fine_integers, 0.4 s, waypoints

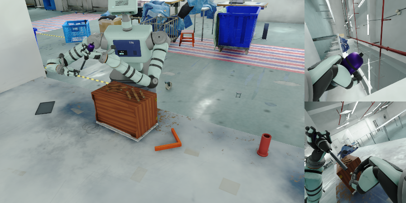R 444 -224 229, -25 95 -21, 97 25 -1, 0, tips 15 35 89, 16 45 91, 5 38 53. L 459 -171 403, -18 -75 64, -96 27 4, 0, tips 11 -38 97, 17 -27 98, 5 -37 69. Base. Camera 1683 390 750, -86 -13 -49, -13 99 -4
44384,-22450,22903,-11547,-14843,-9238,0,1539,3459,8905,1591,4508,9050,549,3750,5287,45915,-17058,40326,5966,-7186,11868,0,1086,-3800,9650,1690,-2735,9821,482,-3675,6867,0,0,0

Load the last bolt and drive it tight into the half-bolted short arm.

44328,-22509,22952,-11592,-14888,-9202,0,1626,4407,8348,1792,3623,8481,550,3754,5280,46189,-17628,39726,5981,-7208,11857,0,2496,-5182,9022,2090,-832,8218,506,-3628,6199,-3,-58,2
